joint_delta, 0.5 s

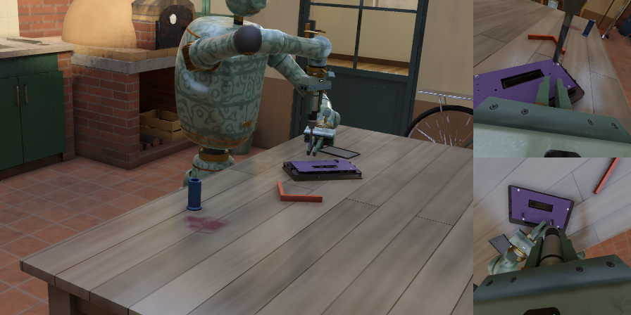R joints 120 27 -106 102 -103 97 -120, 481 -100 237, 0 0 -100, -32 -95 0, 31. L joints 50 28 -67 96 -101 36 -56, 473 -62 73, 14 -91 -40, -99 -15 0, 12. Torso joints 275. Base. Camera 1323 -1947 692, -50 81 -30, 84 54 5

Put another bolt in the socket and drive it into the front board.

R468533481520471469557490 L497478494471500493488500 B500500500
